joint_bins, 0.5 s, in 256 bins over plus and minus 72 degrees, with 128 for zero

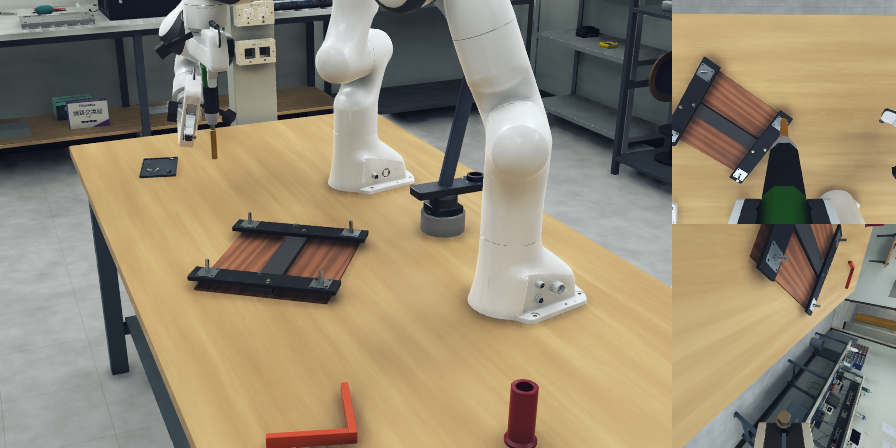R joints -54 -1 39 149 75 60 -65, 489 -341 191, 27 78 -56, -1 58 81, 3. L joints 31 20 24 89 -9 72 57, 479 -153 362, 2 0 -100, 0 -100 0, 30. Camera 908 1616 789, -34 -86 -39, -93 38 -1

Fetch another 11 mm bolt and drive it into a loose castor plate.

126 144 138 125 132 135 182 2 128 128 128 128 128 128 128 1
